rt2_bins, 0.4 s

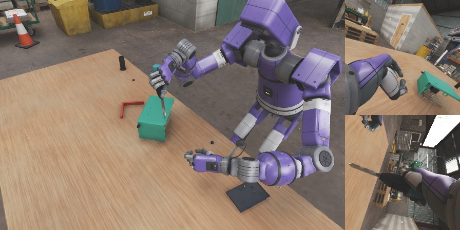R 640 -175 369, 81 -40 -43, 51 85 15, 0, tips 64 96 78, 21 38 87, 5 32 78, -11 24 59. L 591 60 167, -22 -87 -45, -95 28 -9, 1, tips 18 -35 106, 18 -59 108, 6 -43 74, -10 -40 66. Base. Camera 998 476 845, -45 -61 -65, -80 60 0

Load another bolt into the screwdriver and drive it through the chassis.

0 111 88 115 113 123 183 255 128 128 128 128 128 128 128 128 128 128 128 128 100 177 100 191 107 97 248 128 129 128 128 128 128 128 128 128 128 128 128 128 128 128
